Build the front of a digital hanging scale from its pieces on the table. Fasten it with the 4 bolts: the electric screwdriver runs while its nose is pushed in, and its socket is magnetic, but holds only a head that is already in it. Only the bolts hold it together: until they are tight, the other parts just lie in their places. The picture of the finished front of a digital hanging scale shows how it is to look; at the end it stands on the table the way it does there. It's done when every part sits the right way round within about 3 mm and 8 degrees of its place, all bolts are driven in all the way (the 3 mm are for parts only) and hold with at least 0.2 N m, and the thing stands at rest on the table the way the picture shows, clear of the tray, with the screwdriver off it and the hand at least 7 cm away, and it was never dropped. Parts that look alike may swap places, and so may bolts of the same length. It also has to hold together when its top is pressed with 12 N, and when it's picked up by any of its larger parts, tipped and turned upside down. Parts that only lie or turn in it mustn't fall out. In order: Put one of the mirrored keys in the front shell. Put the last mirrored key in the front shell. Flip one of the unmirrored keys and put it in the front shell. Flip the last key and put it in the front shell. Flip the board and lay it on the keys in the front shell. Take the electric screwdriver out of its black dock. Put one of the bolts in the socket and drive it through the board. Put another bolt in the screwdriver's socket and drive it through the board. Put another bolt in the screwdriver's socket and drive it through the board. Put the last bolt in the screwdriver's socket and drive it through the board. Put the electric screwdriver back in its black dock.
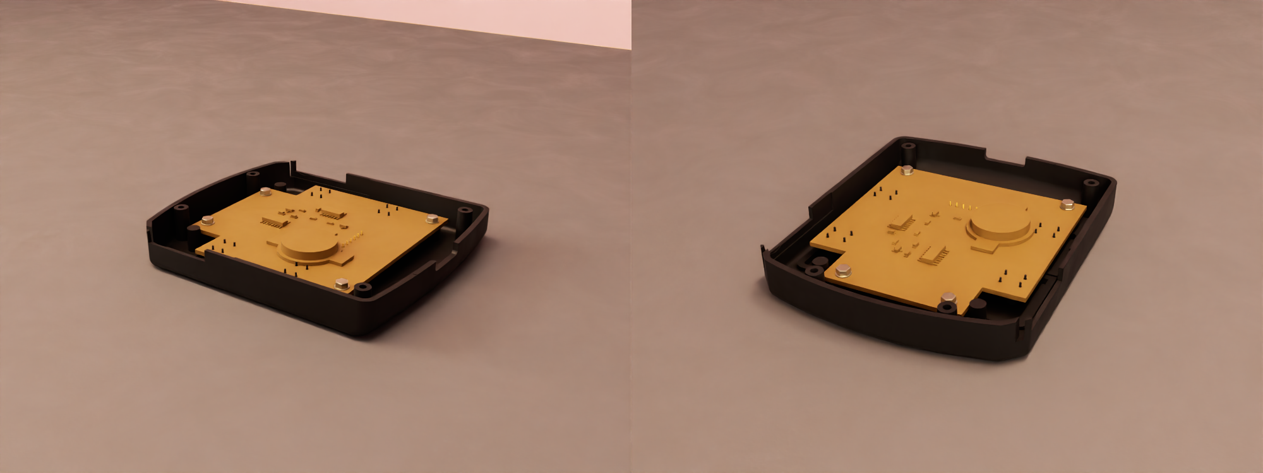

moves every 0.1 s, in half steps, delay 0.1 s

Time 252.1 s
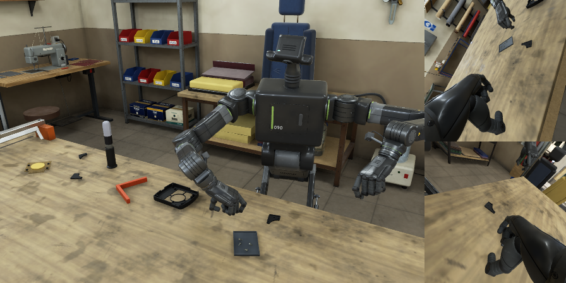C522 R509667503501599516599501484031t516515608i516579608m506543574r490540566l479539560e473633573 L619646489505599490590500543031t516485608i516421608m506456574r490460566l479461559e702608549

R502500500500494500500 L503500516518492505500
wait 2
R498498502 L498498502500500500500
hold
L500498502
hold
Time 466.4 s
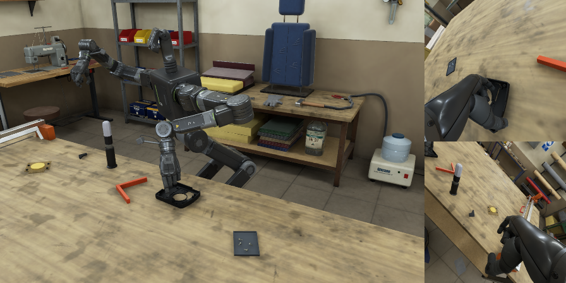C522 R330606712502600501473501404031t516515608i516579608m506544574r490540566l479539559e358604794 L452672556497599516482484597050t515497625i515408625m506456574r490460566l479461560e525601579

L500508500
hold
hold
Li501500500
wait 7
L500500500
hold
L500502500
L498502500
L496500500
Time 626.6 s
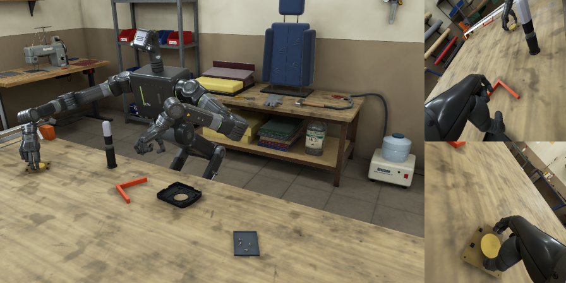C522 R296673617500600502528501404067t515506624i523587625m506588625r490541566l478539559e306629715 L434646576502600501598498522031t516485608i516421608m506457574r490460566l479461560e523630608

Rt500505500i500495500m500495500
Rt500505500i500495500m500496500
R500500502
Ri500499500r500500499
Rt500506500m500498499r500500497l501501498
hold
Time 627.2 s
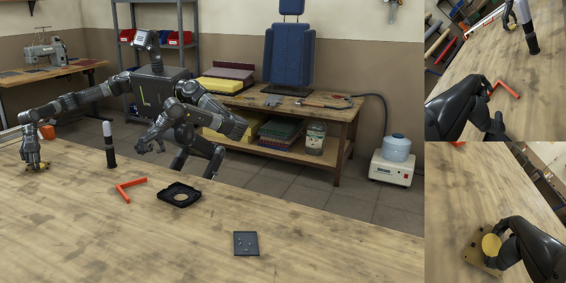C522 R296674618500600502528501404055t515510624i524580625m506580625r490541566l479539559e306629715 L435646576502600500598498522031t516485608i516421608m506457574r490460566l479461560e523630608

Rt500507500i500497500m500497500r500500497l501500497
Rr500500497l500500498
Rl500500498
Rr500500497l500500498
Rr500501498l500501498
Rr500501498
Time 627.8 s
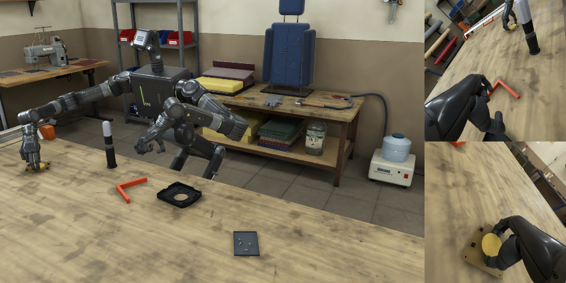C522 R296674618500600502528502404054t515511625i524579625m506579625r490541560l479540555e306629715 L434646576502600501598498522031t516485608i516421608m506457574r490460566l479461560e523631608

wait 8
R502500500
R506500498498496500500
R515498493498492500500
R525498486500486498500t501507500
R538496476500482498500i500499500
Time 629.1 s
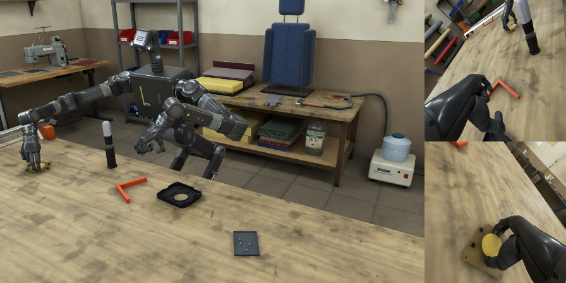C522 R297674617500600501531501405053t514510625i524579625m506579625r490541559l479541554e306629715 L434646576502600500598498522031t516485608i516421608m506457574r490460566l479461560e523631608

R548494471500476500500
R554494470500472500500
R556496468500470500500m500497499
R554498468498470500500
R552498467498470500500i499497499e519496451
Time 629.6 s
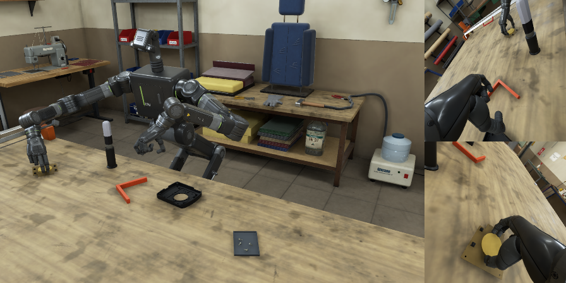C522 R307673610501600502549501413053t515511625i524579625m506580626r490541559l479541554e309630706 L434646576502600501598498522031t516485608i516421608m506457574r490460566l479461560e523630608

R552498467500470500500
R554498470500472500500
R552498471500474500500i500498500
R548498477500476500500
R537498480500480500500
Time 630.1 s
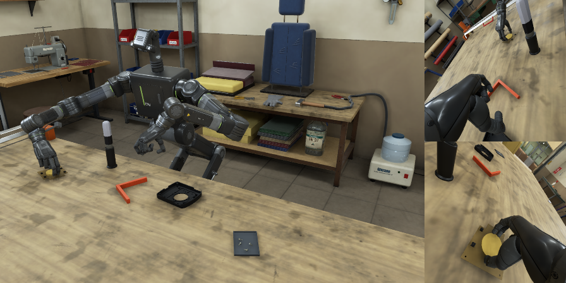C522 R321673601500600502569501428053t515511625i523579625m506579625r490541559l479541554e314630694 L435646576502600501598498522031t516485608i516421608m506457574r490460566l479461560e523630608

R527498488500486500500
R517498493498492500500
hold
R502498502500498500500t500506499
hold
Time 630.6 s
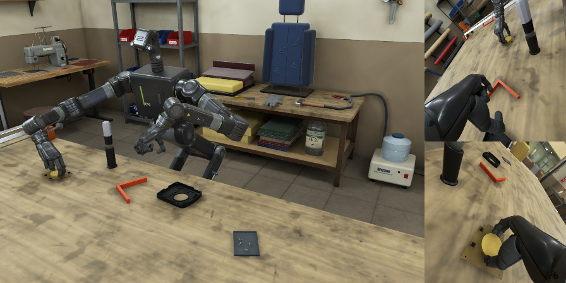C522 R326673599500600502575501434053t515511625i524579625m506579625r490541559l479541554e317630689 L435646576502600501598498522031t516485608i516421608m506457574r490460566l479461560e523630608

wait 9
Rt499506500
Rt500504500i500499500m500498500
Rt500501500m500499500
Rt500499500i500501500m500501500
Rt500498500i500502500m500501500
Rt500498500i500502500m500502500
Rt500497500i500503500m500503500
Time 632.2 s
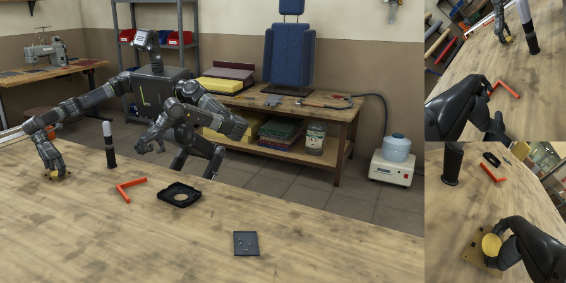C522 R326673599500600502576501435056t515510624i524580625m506581626r490541559l479541554e317630689 L435646576502600501598498522031t516485608i516421608m506457574r490460566l479461560e523630608

Rt500494500i500507500m500507500r500500502l500500501
Rt500496500r500499504l500500503
Rt500498500r500499505
Rr500499503
Rr500500502l500500502
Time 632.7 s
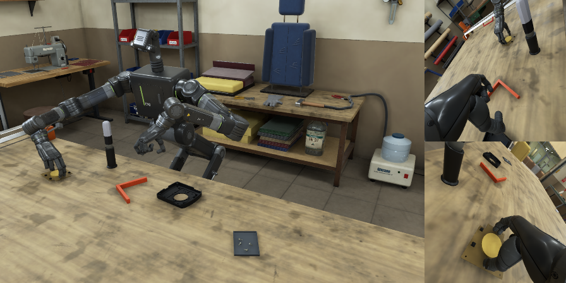C522 R326673599500600502576501435068t515505624i524588625m506588625r490540563l479541556e317630689 L435646576502600501598498522031t516485608i516421608m506457574r490460566l479461560e523630608

Rr500500502
Rt500501500l500498503
R500494502
R498486502
R496474498
R492462493
R485456485
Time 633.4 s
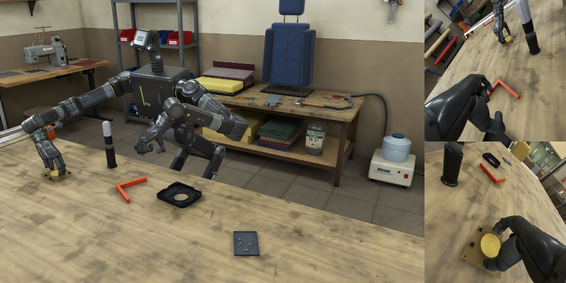C522 R326671599500600502576501435068t515505624i524588625m506588625r490540566l479539560e317629688 L435646576502600501598498522031t516485608i516421608m506457574r490460566l479461560e523630608

R481458481
R483466481
R489476487
R494486494
hold
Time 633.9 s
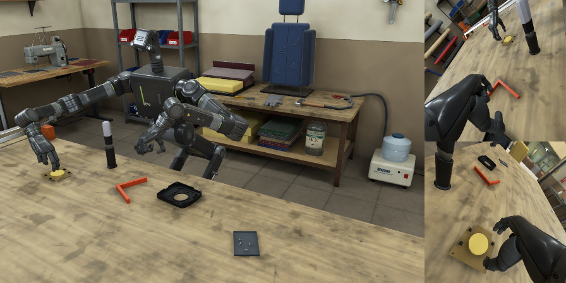C522 R322663594500600502576501435068t515505624i524588625m506588625r490540566l479539560e320623682 L435646576502600501598498522031t516485608i516421608m506457574r490460566l479461560e523630608

hold
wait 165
Rt500499500i499502500m500499500
Rt500495501i498506501m499484495
Rt500489500i495512500m499468480
Rt500486499i493514499m500461459
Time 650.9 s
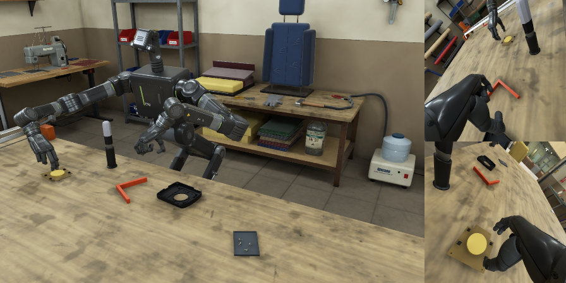C522 R322663594500600502576501435068t515503625i523591625m506583624r490540566l479539560e320623682 L435646576502600501598498522031t516485608i516421608m506457574r490460566l479461560e523630608

Rt500488498i494510498m501474458
Rm501490473
hold
Rm500500496
hold
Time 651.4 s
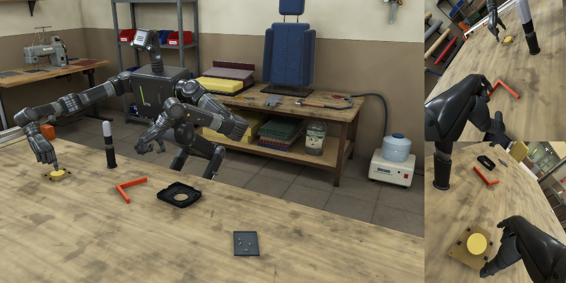C522 R322663594500600502576501435071t515488623i515605624m506544577r490540566l479539560e320623682 L435646576502600501598498522031t516485608i516421608m506457574r490460566l479461560e523630608

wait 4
Lt501502504i499496506
Lt501509513i498487514
Lt502518515i499479514
Lt499523510i501482508
Lt499516503i501492502
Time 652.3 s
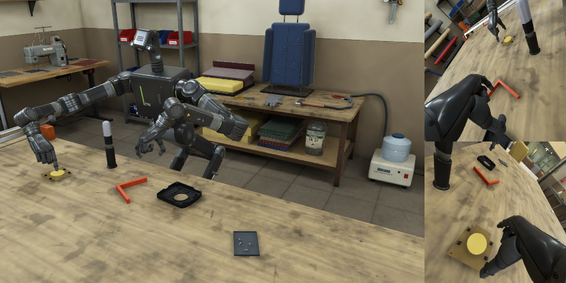C522 R322663594500600502576501435072t515488623i515605624m506544574r490540566l479539560e320623682 L435646576502600501598498522049t517495620i514406622m506457574r490460566l479461560e523630608

Lt498509500i501495500
Lt499503499
hold
hold
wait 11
R498498504498500498500t500510501i500495501 L494498504t500492502i500511502
